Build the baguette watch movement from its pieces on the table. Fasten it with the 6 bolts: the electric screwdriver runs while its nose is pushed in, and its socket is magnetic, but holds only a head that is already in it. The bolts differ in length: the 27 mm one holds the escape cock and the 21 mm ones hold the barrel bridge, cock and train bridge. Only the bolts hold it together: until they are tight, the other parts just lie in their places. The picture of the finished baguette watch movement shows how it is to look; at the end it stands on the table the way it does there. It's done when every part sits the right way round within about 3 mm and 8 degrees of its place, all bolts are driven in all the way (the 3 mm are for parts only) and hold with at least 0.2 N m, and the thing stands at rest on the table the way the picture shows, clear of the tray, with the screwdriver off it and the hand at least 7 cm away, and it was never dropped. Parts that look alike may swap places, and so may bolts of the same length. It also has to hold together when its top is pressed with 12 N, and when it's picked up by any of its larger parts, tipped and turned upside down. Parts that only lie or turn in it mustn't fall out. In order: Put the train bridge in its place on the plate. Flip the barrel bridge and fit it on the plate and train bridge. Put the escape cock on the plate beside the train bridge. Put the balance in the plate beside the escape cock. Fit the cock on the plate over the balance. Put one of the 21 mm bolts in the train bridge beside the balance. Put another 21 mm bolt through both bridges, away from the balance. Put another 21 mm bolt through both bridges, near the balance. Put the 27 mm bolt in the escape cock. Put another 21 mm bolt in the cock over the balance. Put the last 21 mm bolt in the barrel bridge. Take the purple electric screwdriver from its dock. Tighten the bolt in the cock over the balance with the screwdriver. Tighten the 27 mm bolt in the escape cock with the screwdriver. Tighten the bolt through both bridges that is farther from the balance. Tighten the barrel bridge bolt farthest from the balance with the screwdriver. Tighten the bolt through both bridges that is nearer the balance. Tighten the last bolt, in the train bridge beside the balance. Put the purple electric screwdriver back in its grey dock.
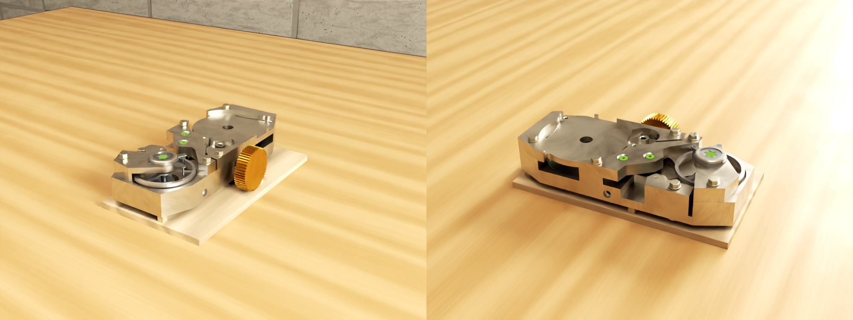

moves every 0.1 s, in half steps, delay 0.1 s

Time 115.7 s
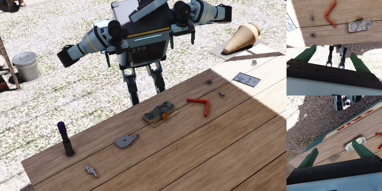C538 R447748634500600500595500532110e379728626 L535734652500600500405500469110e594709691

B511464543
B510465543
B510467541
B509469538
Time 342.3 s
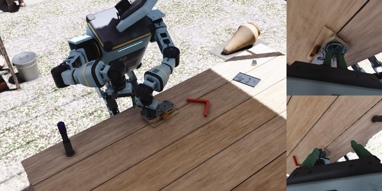C538 R453757554500600500400500493104e383721579 L486812600511596525412498547015e519751652

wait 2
L501488498500500500505
L501474498500500500515
L499460496
L498452491
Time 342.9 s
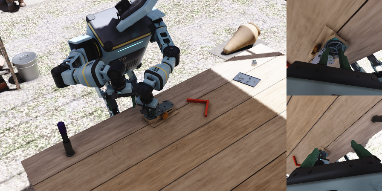C538 R453757554500600500400500493104e383721579 L486806599511596525412498547030e520748652

L498464493
Le500504500
Le502520501
L500496500500500500509
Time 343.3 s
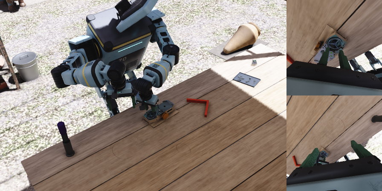C538 R453758554500600500400500493104e383722579 L485802599511596525412498547030e519748651

L499484498
L497482495e494478498
L499490498
hold
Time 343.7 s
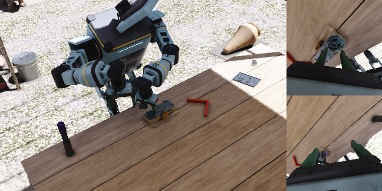C538 R453757554500600500400500493104e383722579 L485799598511596525412498547039e518745651

hold
hold
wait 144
B500505500
B500512500
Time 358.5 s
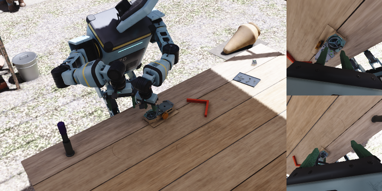C538 R453757554500600500400500493104e384722580 L485799598511596525412498547039e519745651

B500520500
B500526500
B501529500
L500500500 B501530500
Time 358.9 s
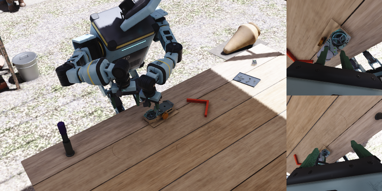C538 R461757559500600500400500493104e393722586 L493799603511596525412498547039e528745657

B500528501
B500524501
B500517500
B500510500
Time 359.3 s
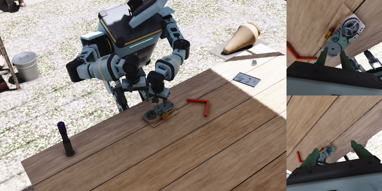C538 R472757566500600500400500492104e402722592 L503799610511596525412498547039e537745663

hold
hold
hold
hold
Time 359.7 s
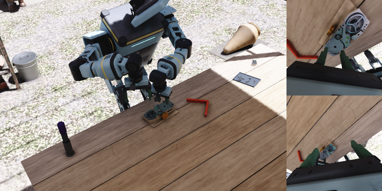C538 R472757567500600500400500492104e402722592 L504799611511596525412498547039e537745664

hold
hold
hold
hold
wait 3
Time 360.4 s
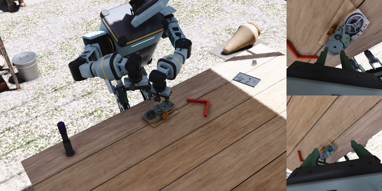C538 R473757567500600500400500492104e403722592 L504799611511596525412498547039e537745664

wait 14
L511500507
L524500517498500499504e541496511
L546502531498500501500
L562504546497500503500
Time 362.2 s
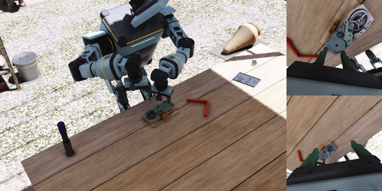C538 R472757567500600500400500492104e403722592 L510799615511597524412499547043e546745666

L574504555495498503500e600502546
L582504557496498501500
L584504558498500501500
L582506555497500503504
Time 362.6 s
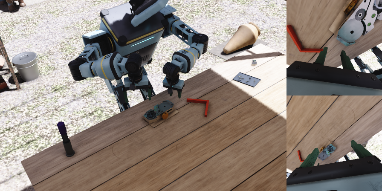C538 R473757567500600500400500492104e402722592 L527800627509597520411499546043e567746678

L584502556495498503500e581498568
L584502558
L582502557498500501500
L580500557496500501500
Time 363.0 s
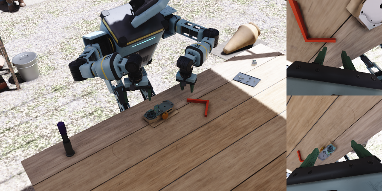C538 R473757567500600500400500492104e403722592 L545801640508598517411499546047e584746695

L581502559496500501500e554496585
L580502557496500501500
L582504557497498503500
L583506560497498503505
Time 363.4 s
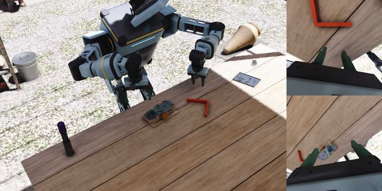C538 R473757567500600500400500492104e402722592 L563801653506599513411499545047e595746714

L588502559496500501500e531492593
L588502559496500501500
L586500558496498501500
L582502557496498501500
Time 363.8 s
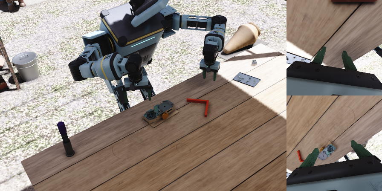C538 R473757567500600500400500492104e402722592 L582802666505599510411500545052e600745735

L582502557496500501500
L582502557496500501500
L582504557495498503500
L581504559495498503505e494490569
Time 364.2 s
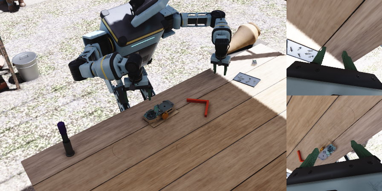C538 R473757567500600500400500492104e402722592 L600803679503600506410500544052e600745753

L579504559496500501500
L580502557496500501500
L580502555
L583502553496498501500
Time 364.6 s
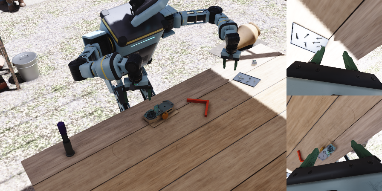C538 R473757567500600500400500492104e402722592 L618803692501600503410500544057e598743765

L585504554496498501500
L588502559496500501500
L585502560496500501500
L585502562496500501505
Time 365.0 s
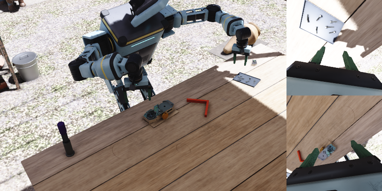C538 R473757567500600500400500492104e402722592 L637804705500600499410500544057e597743771

L583502560496498501500
L582502557496498501500e501494496
L575502551496500501500
L570500546496500501500
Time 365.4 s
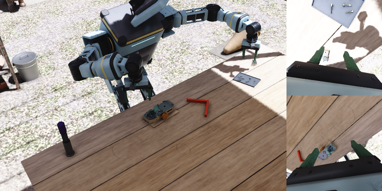C538 R473757567500600500400500492104e402722592 L655804718498600495410500543062e597743770

L554502537
L536502526498500499500
L519502513499500498503
hold
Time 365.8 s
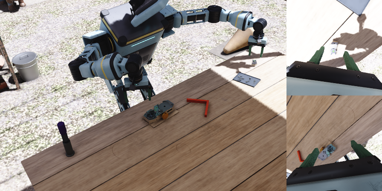C538 R473757567500600500400500492104e402722592 L663804724498600494410501543065e598744766

L500500500500500500494
hold
hold
hold
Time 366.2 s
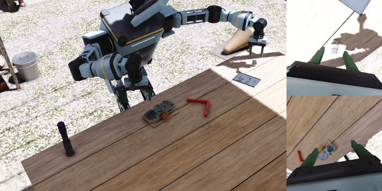C538 R473757567500600500400500492104e402722592 L663804724498600494410501543059e598744766

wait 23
L500506500500500500495
L502518499
L502532499501498498488
L501542496
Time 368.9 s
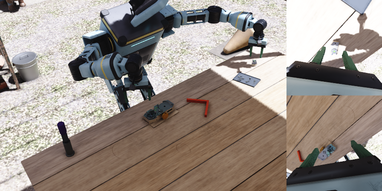C538 R473757567500600500400500492104e402722592 L664808724498600494409501542047e598745766

L501542496
L502536499
L501530498
L501524498
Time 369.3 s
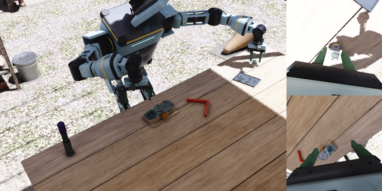C538 R473757567500600500400500492104e402722592 L664817723499600494409501542047e598748764

L501520498500498500503
L498514499
L498508499500500500495
hold
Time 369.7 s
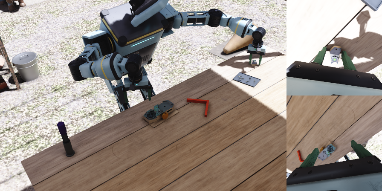C538 R473757567500600500400500492104e402722592 L664820723499600494409501542044e598749763

hold
L500500500500500500460
L500500500500500500460
L500500500500500500490
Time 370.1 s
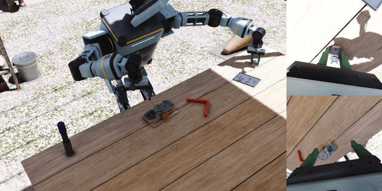C538 R473757567500600500400500492104e402722592 L664820723499600494409501542031e598749763

L500500500500500500490
L500500500500500500490
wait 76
L502494501
L502484501
L500470500
L500460500
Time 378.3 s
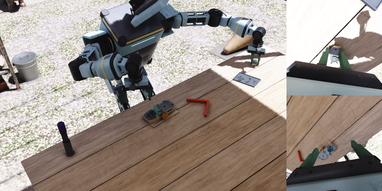C538 R473757567500600500400500492104e402722592 L664818723499600494409501542031e598748764

L499462502
L499470502
L500482500
hold
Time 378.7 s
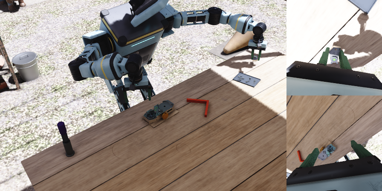C538 R473757567500600500400500492104e402722592 L664810723499600494409502542031e598746765

hold
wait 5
B500499500
B500494500
B500487500
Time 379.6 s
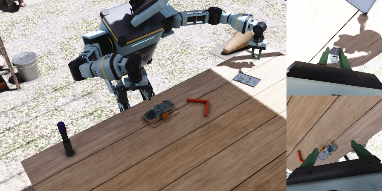C538 R472757567500600500400500492104e402722592 L664810723499600494409501542031e597746764

B500479500
B500473500
B499470500
L498498499 B499470500
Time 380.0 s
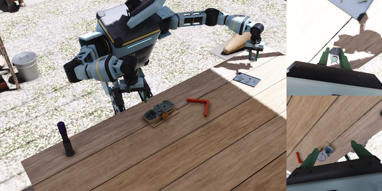C538 R464757561500600500400500492104e393722585 L656810717499600494409501542031e588746758

B500473500
B500478500
B500485500
B500493500
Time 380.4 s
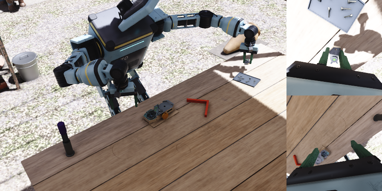C538 R455758554500600500400500492104e384722580 L646810711499600494409502542031e580746753

L501502502500500500500
hold
hold
hold
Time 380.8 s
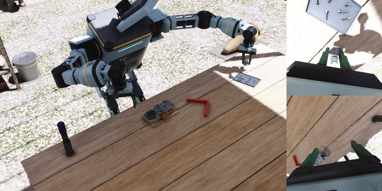C538 R454757554500600500400500492104e384722580 L646810711499600494409501542031e580746753

hold
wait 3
L500498500
hold
L500500500
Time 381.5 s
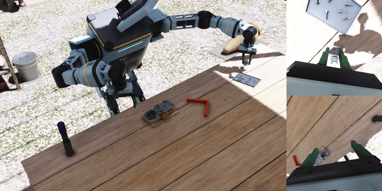C538 R454757554500600500400500492104e384722580 L645810711499600494409502542031e580746753

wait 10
L497498497
L484498490500504500500
L466498480500510500500
L447496467500516500500
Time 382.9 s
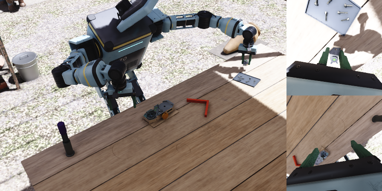C538 R454757554500600500400500492104e384722580 L643810709499600494410502544031e579746755

L433492457502520501500
L422492450502524501500
L415492446500526500500
L413492445500526500500
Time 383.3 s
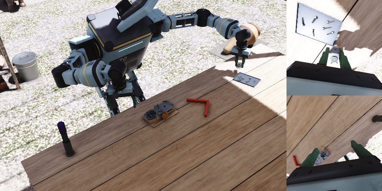C538 R454757554500600500400500492104e384722580 L628809699499600495419502558031e578745760

L415494446502526501500
L416496444502524501500
L414496444501524502500e507498483
L413494445501526502500
